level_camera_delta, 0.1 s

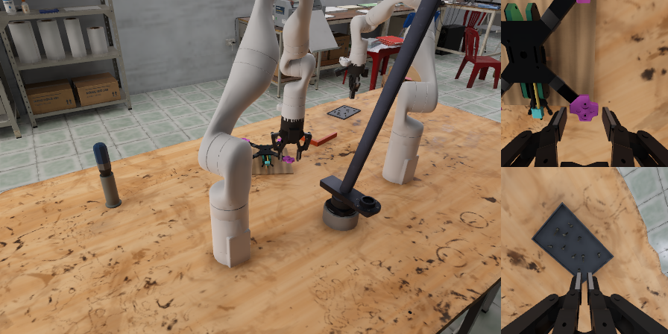R 479 584 1637, -1 100 0, 0 0 100, 7. L 132 604 1079, -3 100 0, 100 3 5, 53. Camera 1433, 0 52 86, 100 0 0

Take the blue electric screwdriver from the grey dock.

R500500500500500500501 L497490500
